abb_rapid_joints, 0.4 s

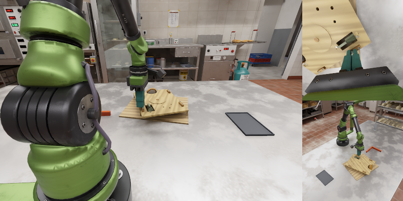R joints 7 21 -9 120 -8 47 -110, 341 -93 59, -1 0 -100, -98 20 1, 6. Camera -174 -122 314, 90 -2 -43, -3 -100 -1
MoveAbsJ [7.4,20.6,-8.9,119.6,-7.6,47.1,-110.1], vmax, fine, tool0;
g_MoveTo 6.3;

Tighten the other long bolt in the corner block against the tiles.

MoveAbsJ [1.2,21.7,-16.1,119.0,-3.5,47.2,-78.0], vmax, fine, tool0;
g_MoveTo 7.0;
